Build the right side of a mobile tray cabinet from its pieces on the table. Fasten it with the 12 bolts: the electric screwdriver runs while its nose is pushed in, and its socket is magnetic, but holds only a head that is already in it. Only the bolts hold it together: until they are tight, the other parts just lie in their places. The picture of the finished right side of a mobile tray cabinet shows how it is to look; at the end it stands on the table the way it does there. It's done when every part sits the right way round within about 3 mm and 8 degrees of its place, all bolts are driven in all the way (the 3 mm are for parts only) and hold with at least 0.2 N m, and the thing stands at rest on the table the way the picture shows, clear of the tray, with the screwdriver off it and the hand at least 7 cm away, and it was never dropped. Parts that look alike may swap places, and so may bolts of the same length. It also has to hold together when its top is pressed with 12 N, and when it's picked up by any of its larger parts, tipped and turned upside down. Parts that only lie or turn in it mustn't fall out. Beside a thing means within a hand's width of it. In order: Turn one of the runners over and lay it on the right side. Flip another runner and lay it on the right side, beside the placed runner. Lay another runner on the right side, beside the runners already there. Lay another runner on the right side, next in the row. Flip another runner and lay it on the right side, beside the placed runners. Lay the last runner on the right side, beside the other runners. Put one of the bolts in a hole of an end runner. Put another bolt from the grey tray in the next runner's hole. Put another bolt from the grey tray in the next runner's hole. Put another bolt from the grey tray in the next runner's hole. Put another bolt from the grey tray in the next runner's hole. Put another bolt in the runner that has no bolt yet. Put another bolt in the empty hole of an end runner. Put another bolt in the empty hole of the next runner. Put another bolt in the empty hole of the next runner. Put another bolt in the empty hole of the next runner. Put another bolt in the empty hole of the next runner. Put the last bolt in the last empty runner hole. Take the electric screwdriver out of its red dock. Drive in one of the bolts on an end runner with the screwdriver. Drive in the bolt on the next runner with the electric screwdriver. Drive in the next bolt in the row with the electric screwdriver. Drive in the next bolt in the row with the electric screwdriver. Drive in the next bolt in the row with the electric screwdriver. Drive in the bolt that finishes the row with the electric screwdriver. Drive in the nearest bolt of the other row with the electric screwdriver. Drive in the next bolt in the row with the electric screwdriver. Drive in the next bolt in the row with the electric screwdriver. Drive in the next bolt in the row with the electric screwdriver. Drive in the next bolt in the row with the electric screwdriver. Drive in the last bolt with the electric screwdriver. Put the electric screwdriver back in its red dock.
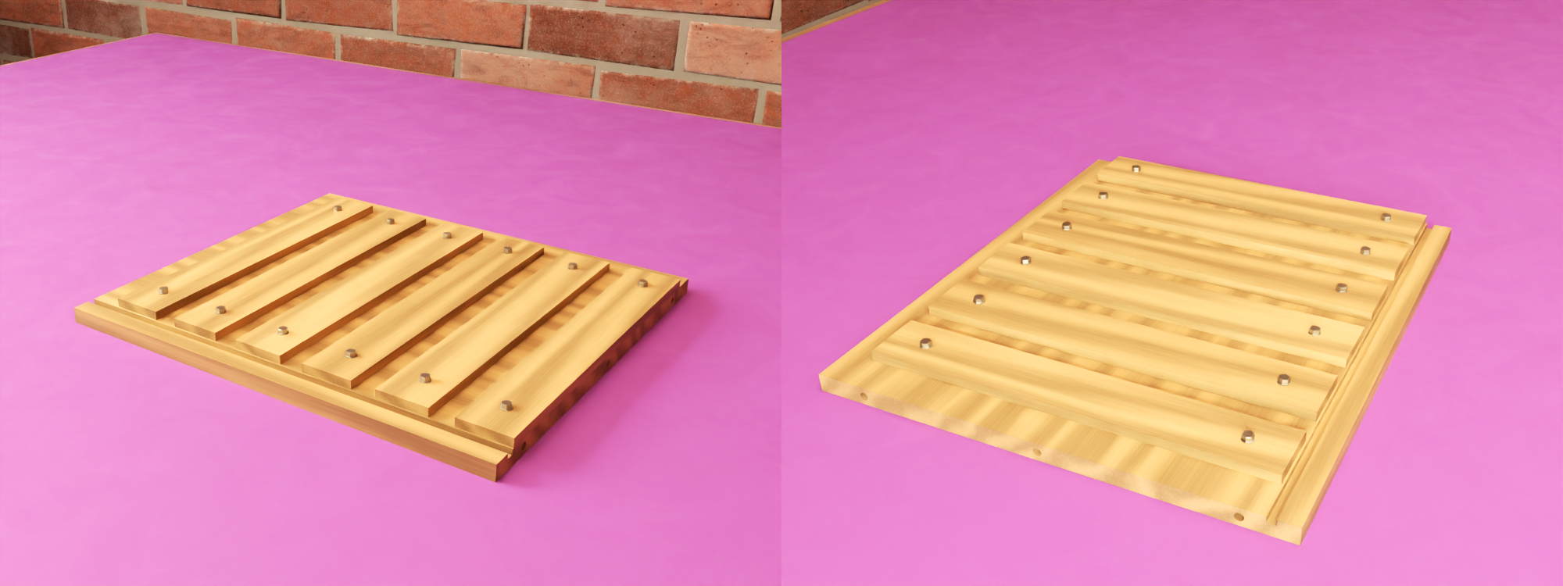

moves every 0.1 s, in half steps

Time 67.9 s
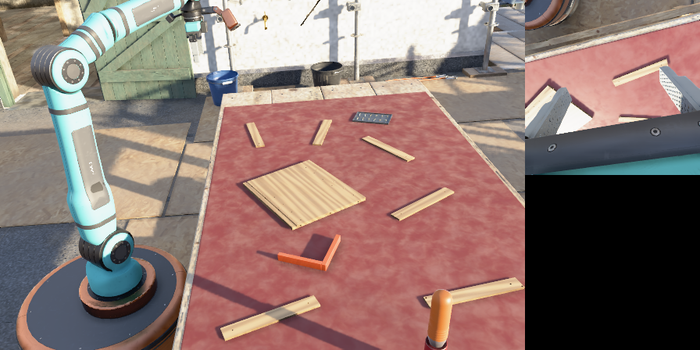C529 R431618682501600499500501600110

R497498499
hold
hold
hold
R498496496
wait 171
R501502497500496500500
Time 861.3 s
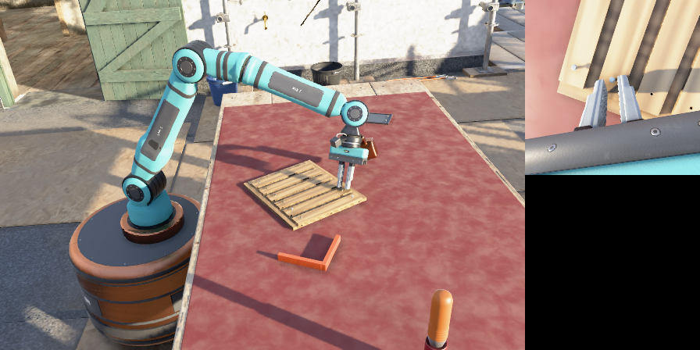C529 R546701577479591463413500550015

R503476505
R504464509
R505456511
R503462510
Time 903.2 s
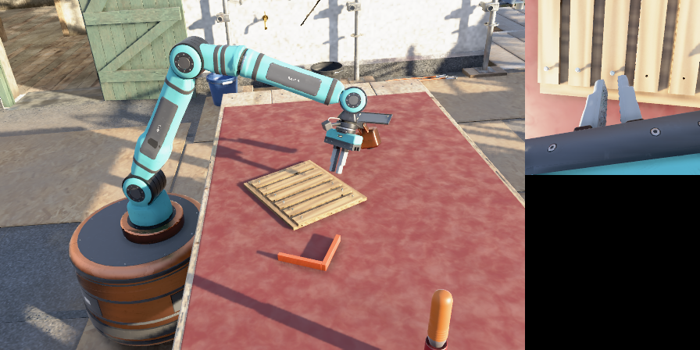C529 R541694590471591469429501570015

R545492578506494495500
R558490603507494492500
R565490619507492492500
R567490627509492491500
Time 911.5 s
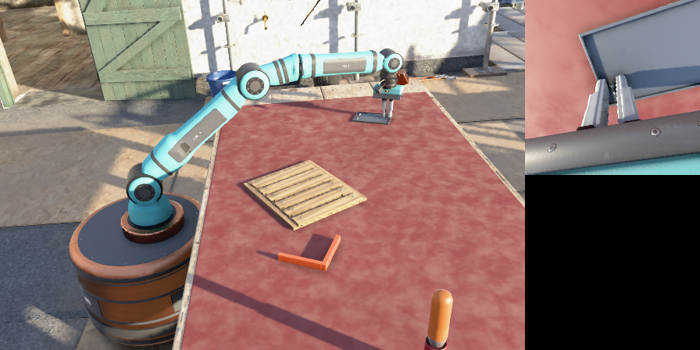C529 R612705717500600498410501544012

R491496500
R490498503
R490498503
R490498503
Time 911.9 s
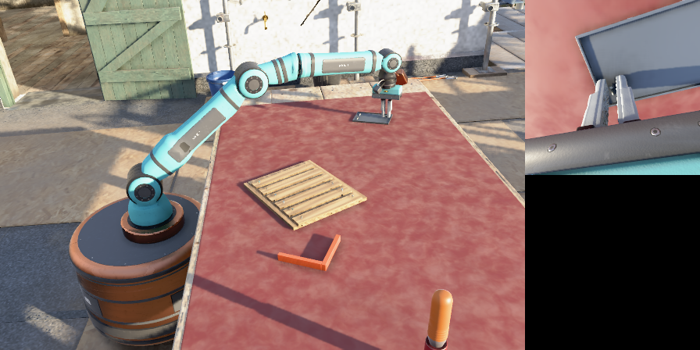C529 R610705717500600498410501544012

R492496502
R496492500502500499500
R500488500502502499500
R503482501505510497500
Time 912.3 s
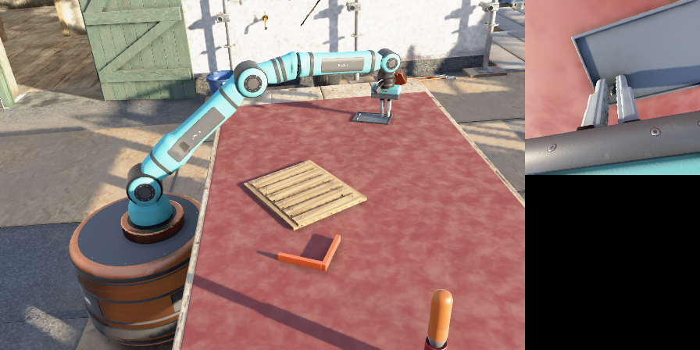C529 R610705718500600499410501544012

R506478504509520496504
R507476505513530491500
R508474507516536488500
R509476509518540487500
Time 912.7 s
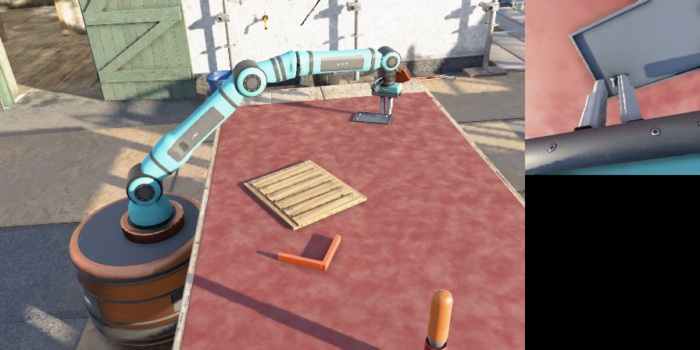C529 R611702719504600504417501556016

R510476511519542484500
R509482509515538486500
R505484506512530488503
R502488504507520492500
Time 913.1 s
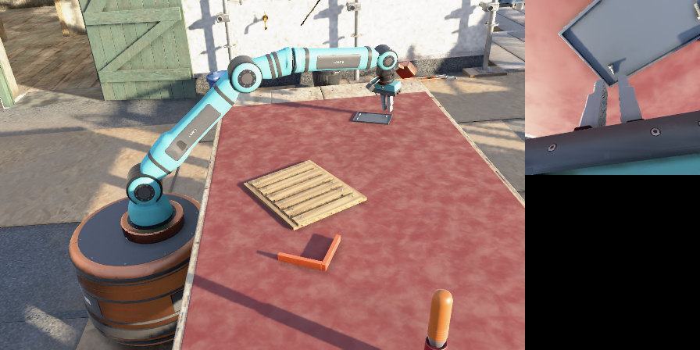C529 R613699720513599511430501572016

R501492502504512496500
R500494500503506496495
hold
R497496499
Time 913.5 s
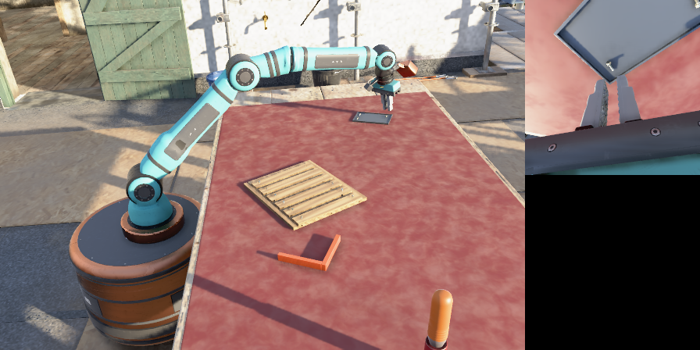C529 R613699721516598512434501575014

hold
hold
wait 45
R496496497503498496500
R496496497506494495500
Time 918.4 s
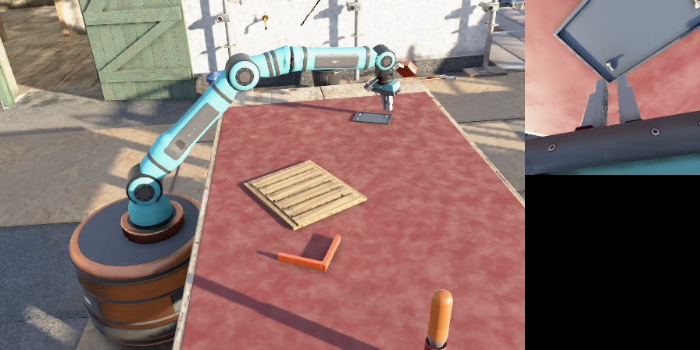C529 R613699721516598513434501575014

R496498496512486488500
R494500496520478481503
R493502495525474474500
R493502495531474472495
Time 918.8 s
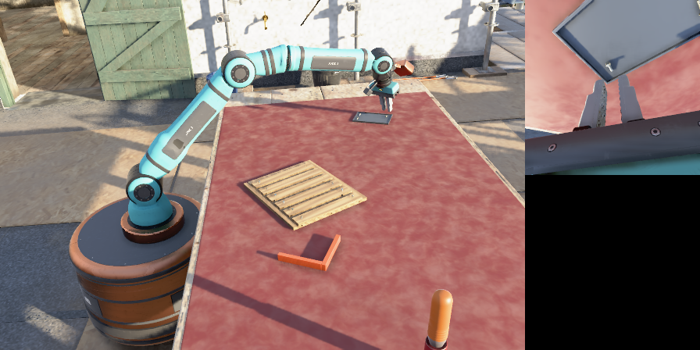C529 R612699721521596520429501570017

R494504492534480470500
R496506496538486468500
R496506496541494466500
R496504496541498466500
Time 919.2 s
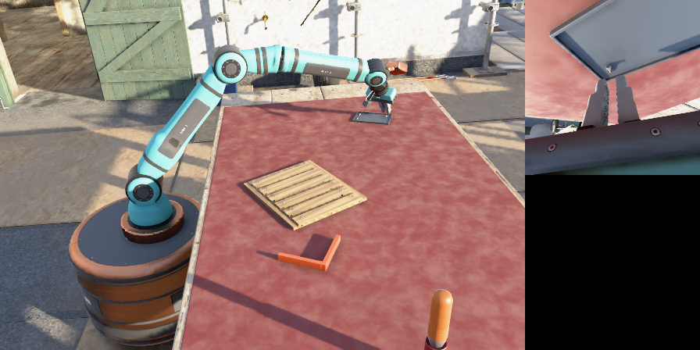C529 R612700720532586540421501562012

R496506496540500469500
R496508493537500471500
R497510495529500477500
R498510496521502483500
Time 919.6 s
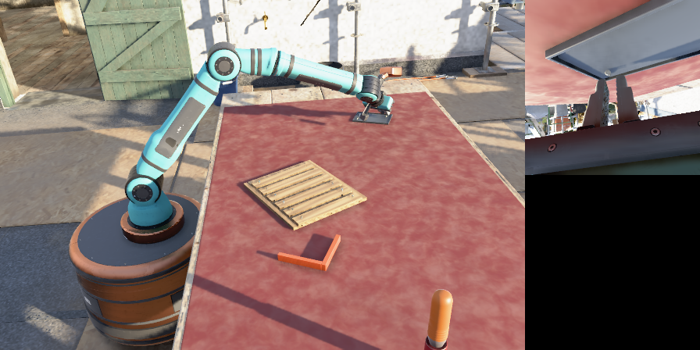C529 R611702720545567558421501561012

R499508498
R499508498
R497506499
hold
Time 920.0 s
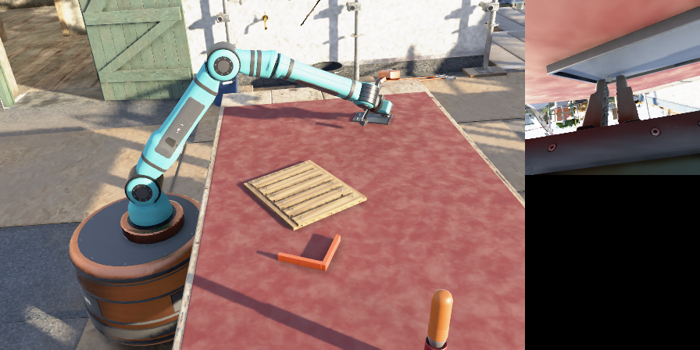C529 R611704719548563561421501562012

hold
R498498501
hold
R498498501500500500489
hold
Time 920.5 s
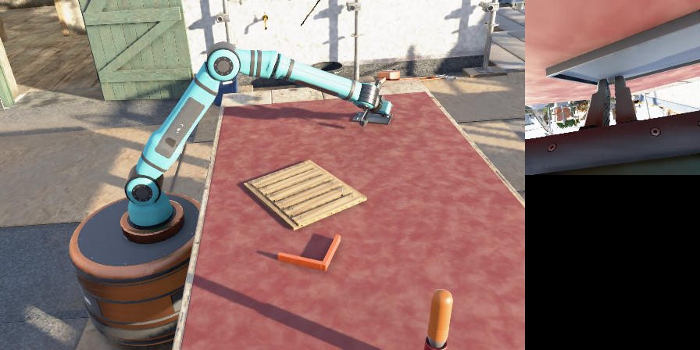C529 R611704720548563561421501562006

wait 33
R498496496
R496486491
R489474478496500502500
R473460453494500505500
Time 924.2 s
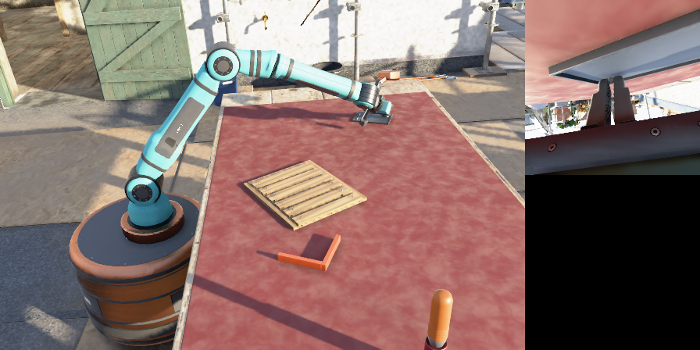C529 R611703719548563561421501562006

R456452428488502508500
R437454404486502512500
R426458390483504515500
R414464380479504517500
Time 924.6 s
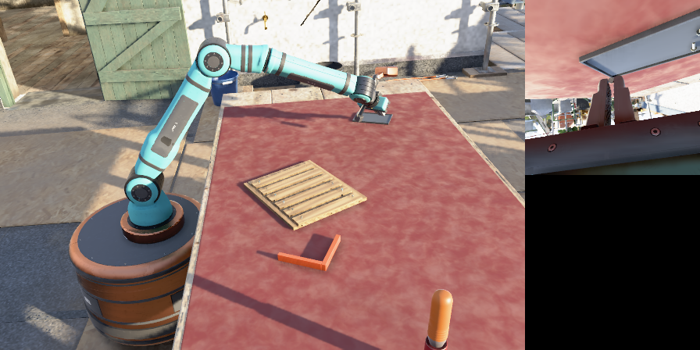C529 R604697708546568557422501562006

R410470375478504518500
R410478371478504518500
R412486367478504520500
R415490368478504520500
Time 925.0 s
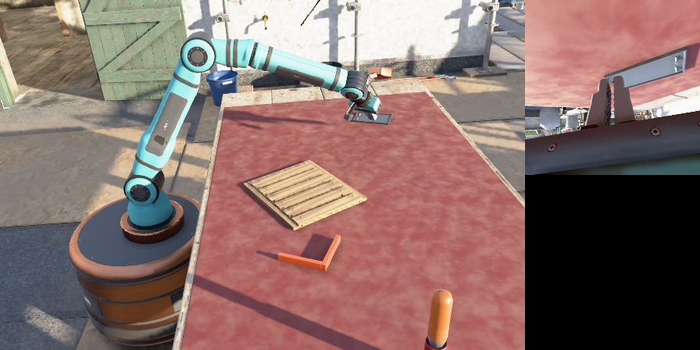C529 R590693686540579547423501564006

R414492371478504520500
R413494369478504520500
R415496368478504520500
R417498367478504520500
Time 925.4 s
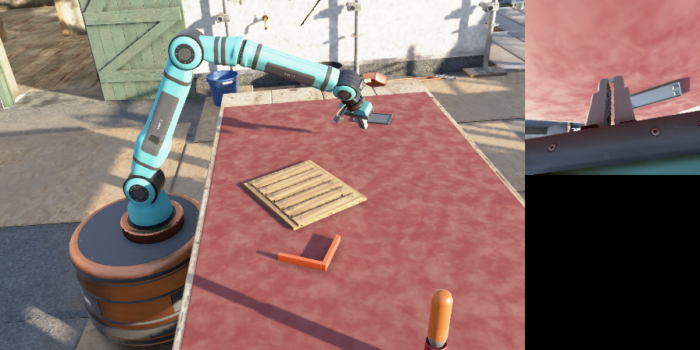C529 R577692666533587537425501566006

R418502369478504520500
R416504370478504520500
R416506370478504520500
R413504369478504520500
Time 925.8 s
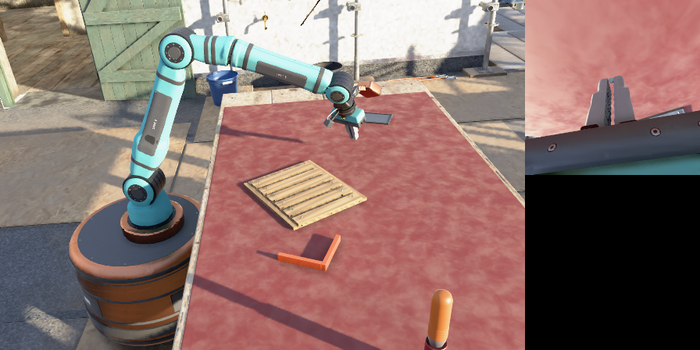C529 R564693645525593527426501567006

R412504367478504520500
R409502364478504520500
R409504364478504520500
R408506367478504520500
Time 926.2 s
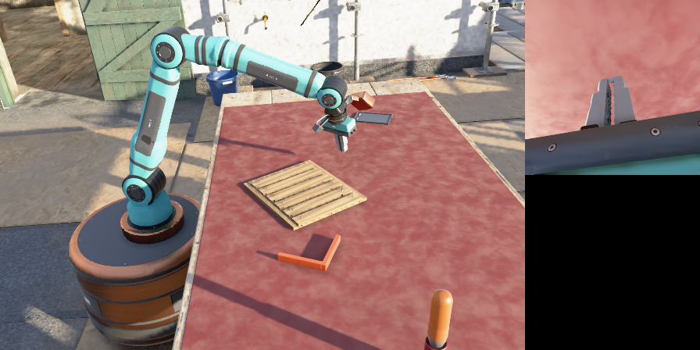C529 R551693624516597516428501569006

R413510373478502520500
R421518385480502519500
R433522404484502517500
R450522431
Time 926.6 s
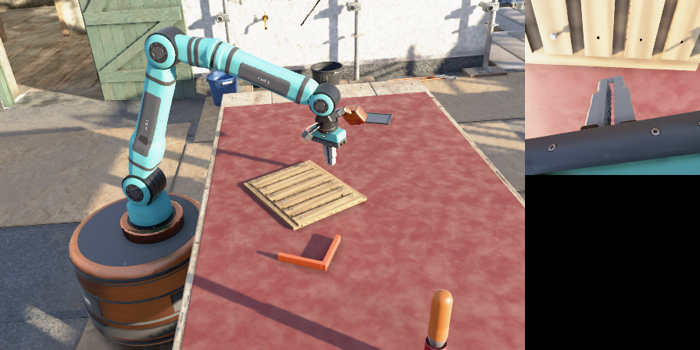C529 R540695607508599507428501570006

R467518456493502508500
R482512478
hold
R496500497
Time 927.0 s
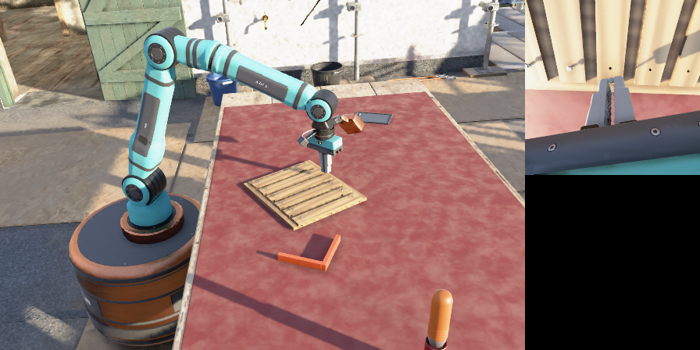C529 R535698600503600503429500571006

hold
hold
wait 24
R498498501
R492502497
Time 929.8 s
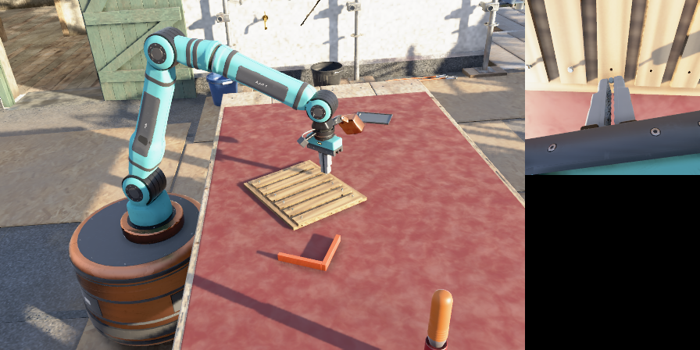C529 R535699600503600503429501570006

R488506495
R488506493
R489506492
R491506495
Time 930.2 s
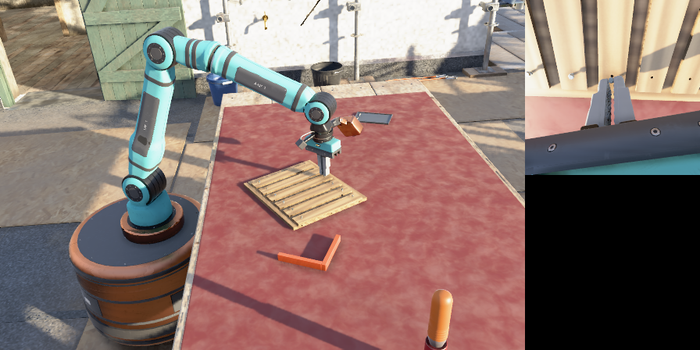C529 R533700598503600503429501570006

R494504496
R495502498
R495502498498500501500
R497504499493500508500
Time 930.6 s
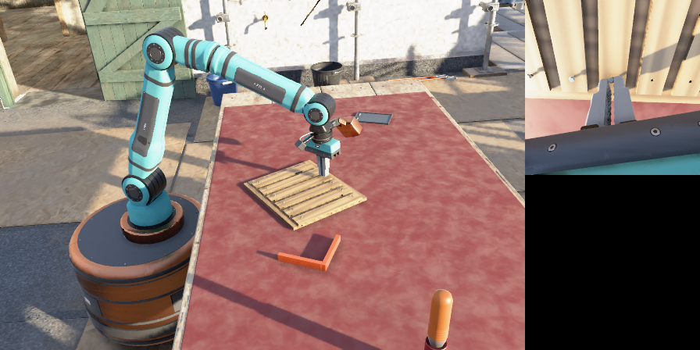C529 R533700598504600503429501570006

R498504501486500516500
R499504503477500525500
R501504506469500531500
R502504508465500533500
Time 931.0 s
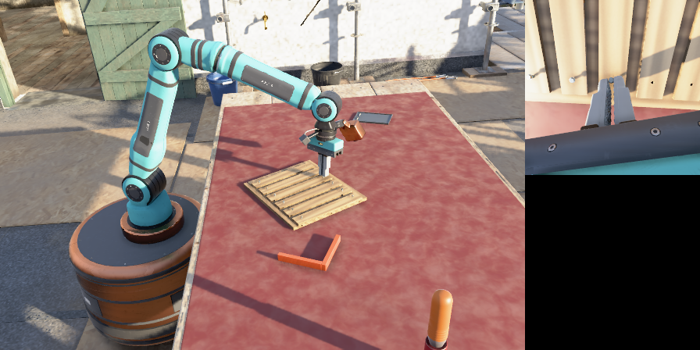C529 R533701598491599491429500570006

R503504505463500534500
R503500505465500533500
R503500505470500530500
R502500504479500521500
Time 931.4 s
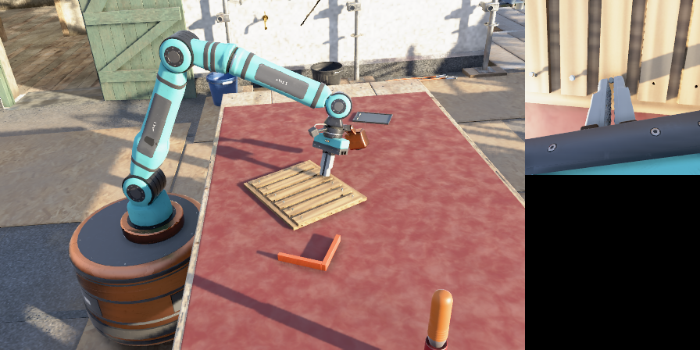C529 R533701599474593473429500570006

R501500502
hold
R500498500
hold
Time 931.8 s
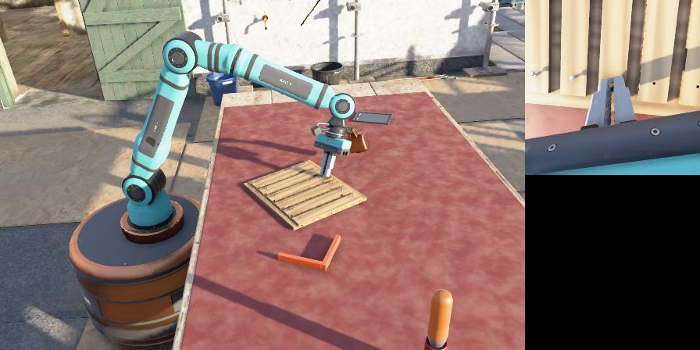C529 R533702599471591470429500570006

hold
hold
hold
hold
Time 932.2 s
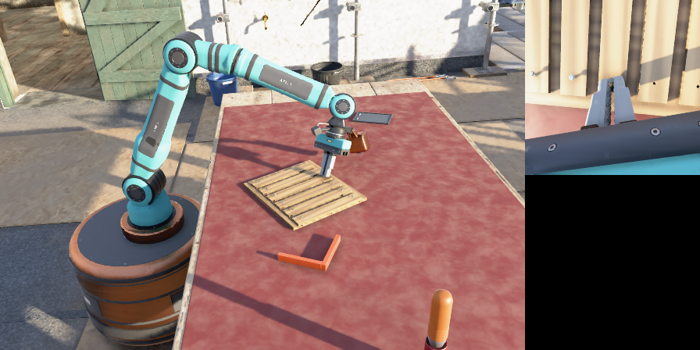C529 R533702599470591470429500570006

hold
hold
hold
hold
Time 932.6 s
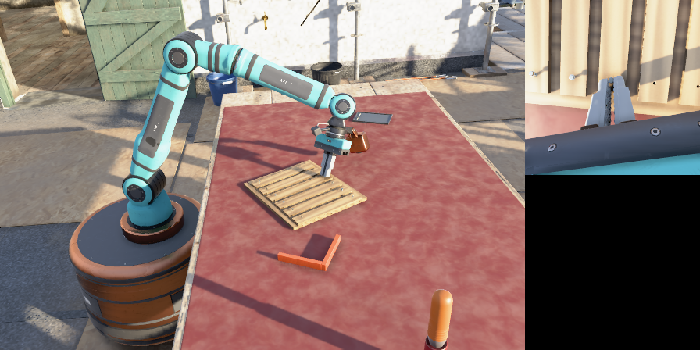C529 R533702599470591470429500570006

hold
hold
hold
hold
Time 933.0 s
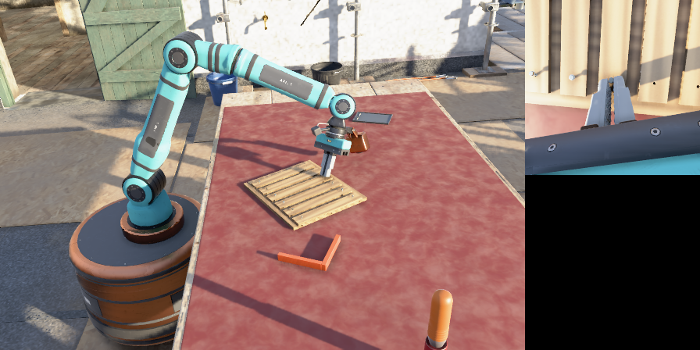C529 R533702599470591470429500570006

hold
hold
hold
hold
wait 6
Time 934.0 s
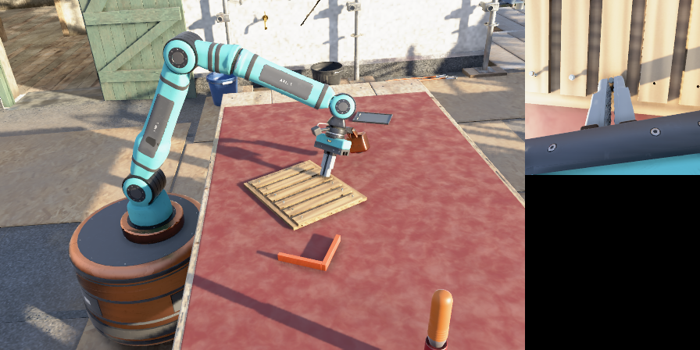C529 R533702599470591470429500570006

hold
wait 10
R501496502497500499515
R500496500497500499503
R498496501
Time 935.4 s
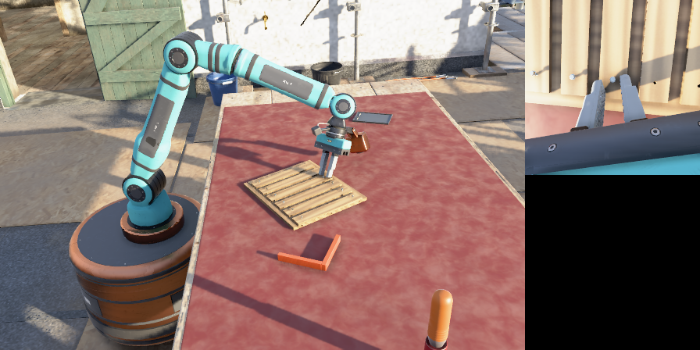C529 R534702599471591470429501570020

R496494502500498500504
hold
hold
R498494501
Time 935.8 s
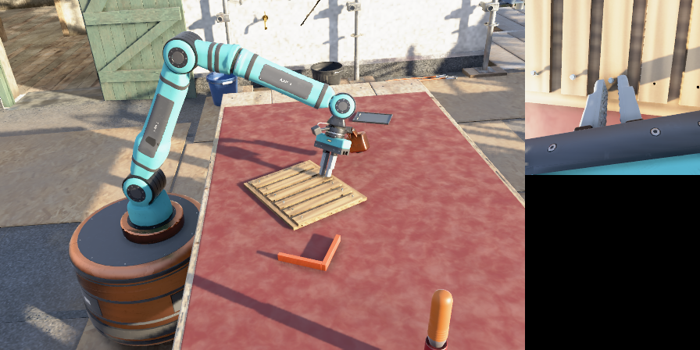C529 R533701599471590469428501570015

R500486504
R503474505
R504462509
R505458511
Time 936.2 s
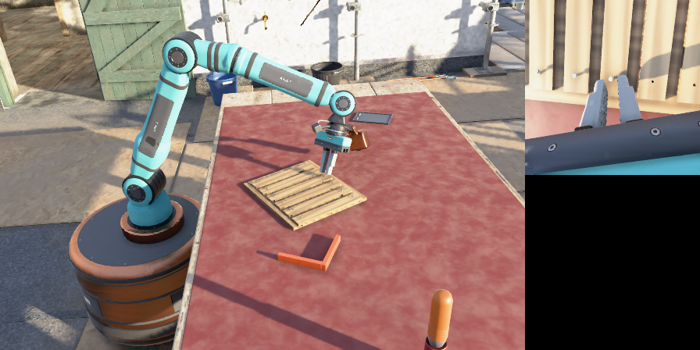C529 R534699599471590469428501570015

R505464511
R504474509
hold
hold
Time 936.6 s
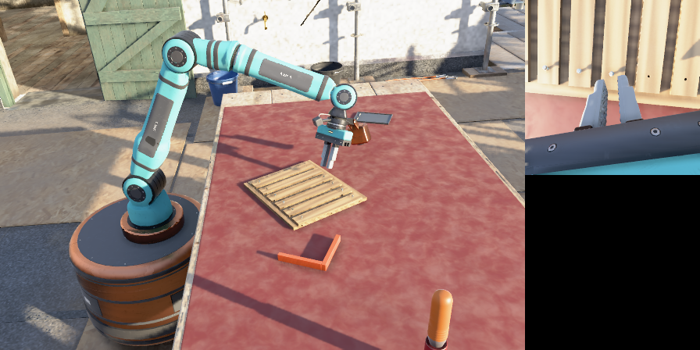C529 R535695600471591469428501570015

hold
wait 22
R501496506500504500500
R503496516502510499500
R512496534503520496500
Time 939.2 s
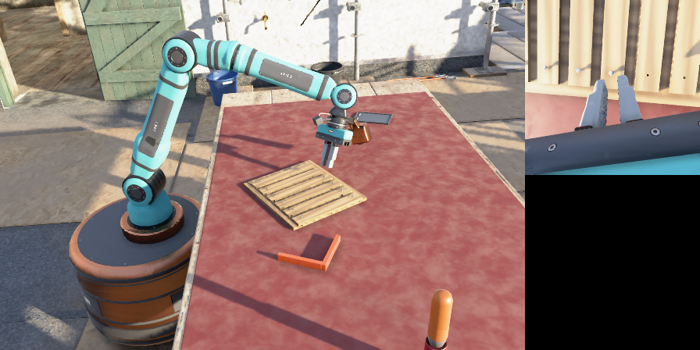C529 R535694601470591470430501571015

R518496554503532496500
R524494571504542494500
R528492580504546494500
R530492583505550493500
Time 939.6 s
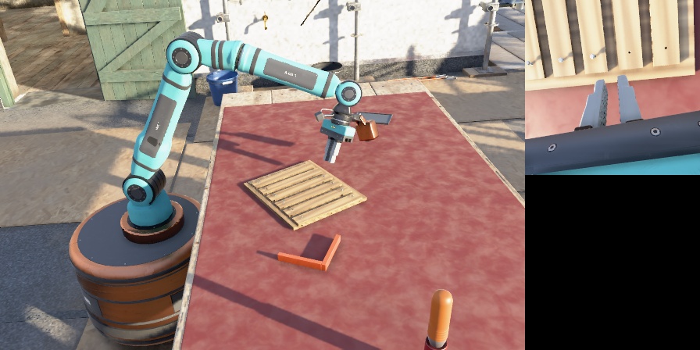C529 R538694610468592477445501583015

R532492587503550492500
R530494588503552492500
R529494591503552492500
R529494595503552492500
